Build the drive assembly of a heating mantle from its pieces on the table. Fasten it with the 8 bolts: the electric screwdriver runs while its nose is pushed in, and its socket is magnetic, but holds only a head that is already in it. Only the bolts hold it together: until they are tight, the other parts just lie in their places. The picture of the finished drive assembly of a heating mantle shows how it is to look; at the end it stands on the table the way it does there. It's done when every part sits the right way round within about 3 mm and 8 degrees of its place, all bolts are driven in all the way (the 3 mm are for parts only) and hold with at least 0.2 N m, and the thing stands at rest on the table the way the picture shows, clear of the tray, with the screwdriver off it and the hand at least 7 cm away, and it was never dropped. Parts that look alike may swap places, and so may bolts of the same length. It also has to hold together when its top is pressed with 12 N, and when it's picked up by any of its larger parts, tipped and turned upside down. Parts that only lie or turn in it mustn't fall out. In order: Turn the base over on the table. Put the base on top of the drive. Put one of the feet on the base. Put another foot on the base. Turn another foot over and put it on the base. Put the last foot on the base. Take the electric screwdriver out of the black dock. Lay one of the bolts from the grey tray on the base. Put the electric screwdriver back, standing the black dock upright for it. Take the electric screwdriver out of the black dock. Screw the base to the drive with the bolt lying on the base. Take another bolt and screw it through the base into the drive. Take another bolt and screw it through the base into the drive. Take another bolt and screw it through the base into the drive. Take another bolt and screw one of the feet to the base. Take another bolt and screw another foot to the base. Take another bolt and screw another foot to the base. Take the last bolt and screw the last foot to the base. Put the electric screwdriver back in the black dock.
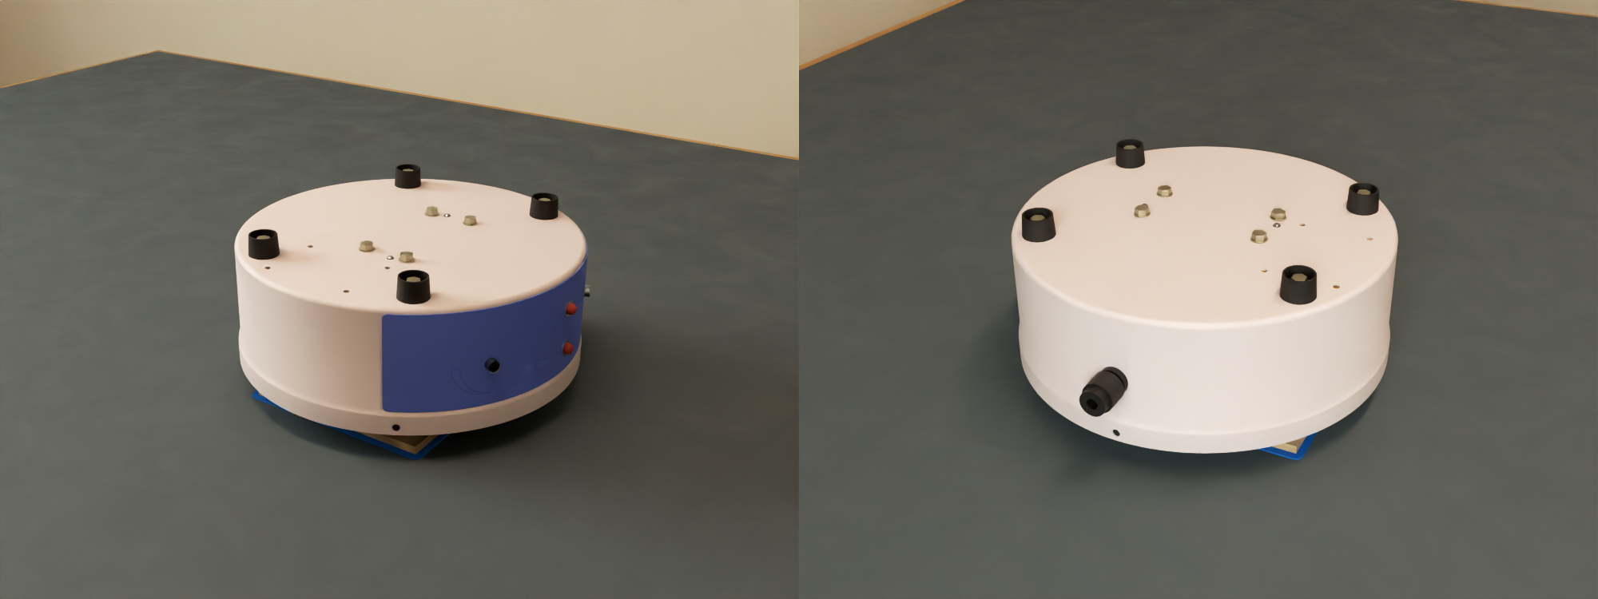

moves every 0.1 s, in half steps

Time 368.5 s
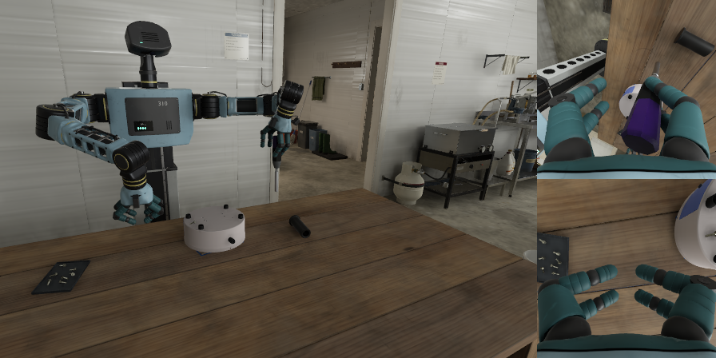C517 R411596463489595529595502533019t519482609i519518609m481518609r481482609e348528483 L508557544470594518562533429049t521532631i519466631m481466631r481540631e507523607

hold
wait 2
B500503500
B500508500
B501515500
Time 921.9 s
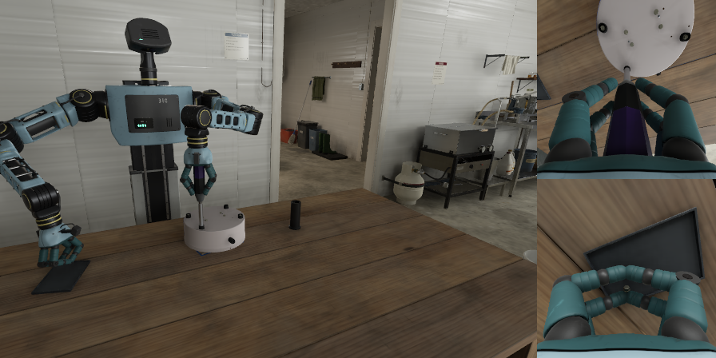C517 R354630456520598498481502402000t519494607i519504607m481505607r481495607e291546502 L451577484499600498599501512022t518519631i519481632m481480631r481519631e485533551

L501502504
L502498502i500501500m500501500r500499500
L502492502
L502490502m500501500
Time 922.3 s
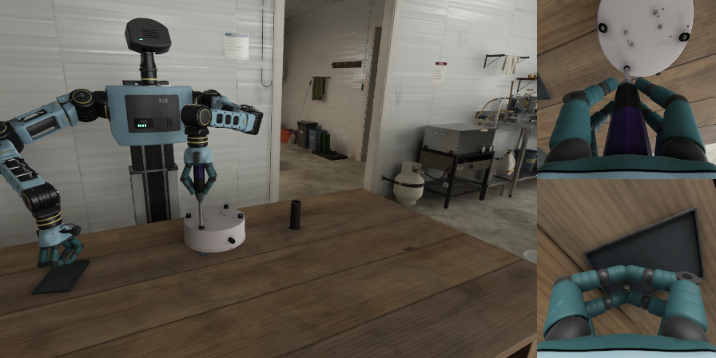C517 R354630456520598498481502402000t519494607i519504607m481505607r481495607e291546502 L451577483499600498599501512020t518519631i519482632m481481631r481518631e485532551

L501490504500492500500
L501494504500482500500
L501496504500472500500
L501500504500470500500
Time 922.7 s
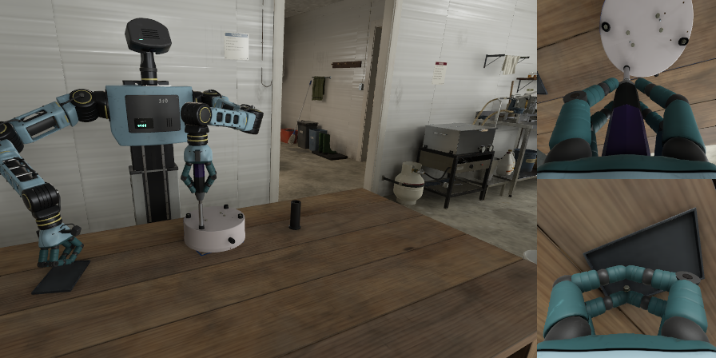C517 R354630456520598498481502402000t519494607i519504607m481505607r481495607e291545502 L451575484500600499598501521020t518519631i519482631m481481631r481518631e485532551

L501502504500478500500
L501502504500488500500
hold
L502500502
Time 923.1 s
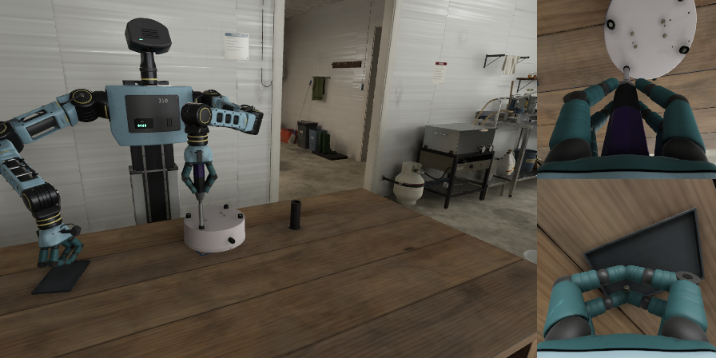C517 R354630456520598498481502402000t519494607i519504607m481505607r481495607e291545502 L451576484500600499595501531020t518519631i519482631m481481631r481518631e486532551

hold
hold
hold
hold
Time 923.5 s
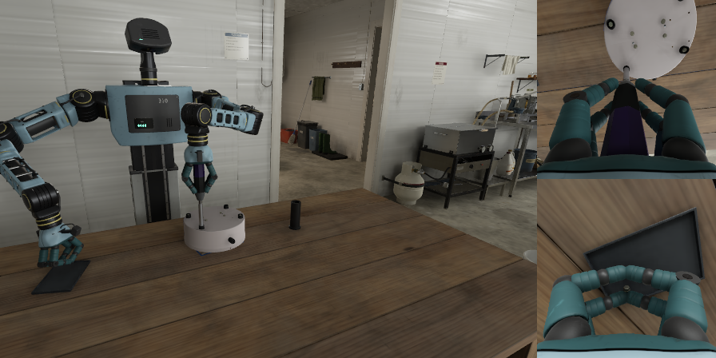C517 R354630456520598498481502402000t519494607i519504607m481505607r481495607e291545502 L451576484500600499595501531020t518519631i519482631m481481631r481518631e485532551

hold
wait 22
L501500504500506500500
L501500504500512500500t500497500i500503499m500503500r500497500
L501500504500512500500t500495499i500508497m500507498r500493498
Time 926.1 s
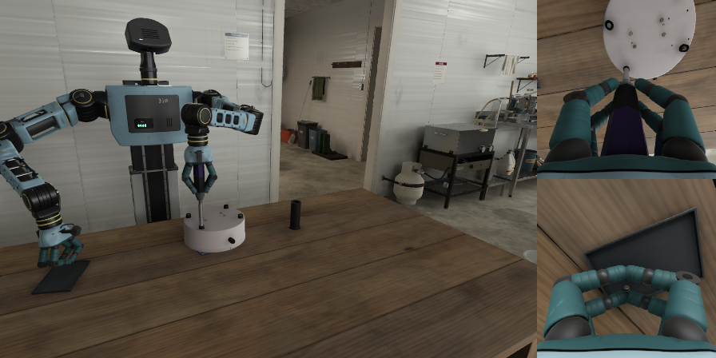C517 R354630456520598498481502402000t519494607i519504607m481505607r481495607e291545502 L451576484500600499596500527018t518517631i519483631m481483631r481517631e486532551

Lt500489496i500518493m500516494r500484494
Lt500484493i500525488m500524489r500476488
Lt500489495i500519491m500519491r500480490
Lt500505503i500495502m500497502r500503501
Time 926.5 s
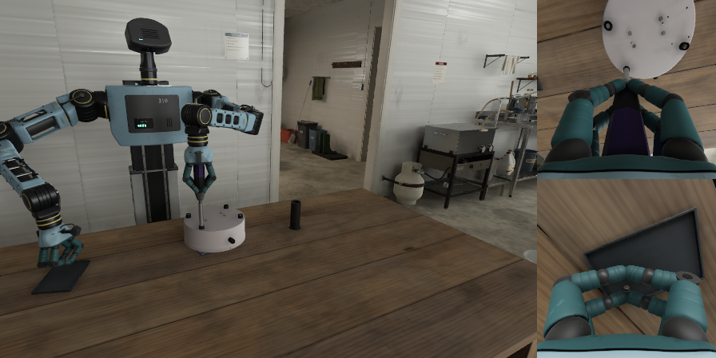C517 R354630456520598498481502402000t519494607i519504607m481505607r481495607e291545502 L451576484500600499597501525002t519509628i519491629m481489629r481511629e486532551

Lt500500501i500505499m500505499r500494498
Lt500493497i500515493m500515493r500483493
Lt500486493i500523488m500523488r500475488
L500498502m500522488
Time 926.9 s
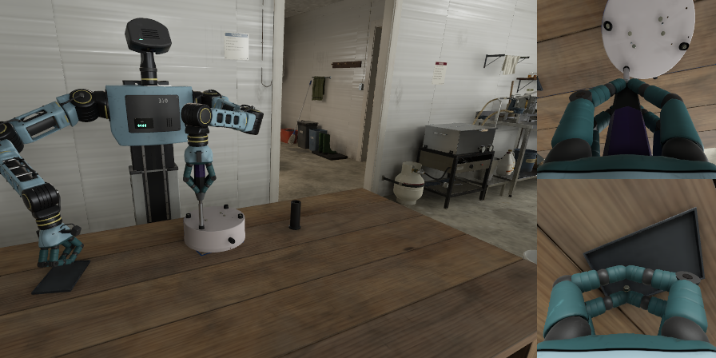C517 R354630456520598498481502402000t519494607i519504607m481505607r481495607e291545502 L451576484500600499597501525001t519508628i519492629m481490629r481510630e486532551

Li500522488m500522488
Lr500477487
hold
Lt499488494
